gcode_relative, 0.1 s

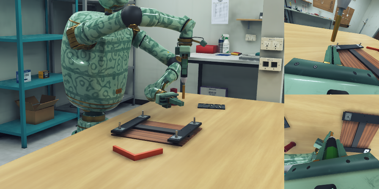R 525 -39 243, 0 0 -100, 35 -94 0, 30. L 512 -37 88, 90 -42 -8, -42 -91 1, 3. Base. Camera 1163 -1779 502, -43 88 -20, 90 44 2

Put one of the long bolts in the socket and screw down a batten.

T1 G91 G1 X-0.4 Y-0.1 Z-2.1 A0.0 B0.2 C0.0 S0.5
T2 G91 G1 X0.0 Y0.0 Z0.0 A0.0 B0.0 C0.0 S1.1
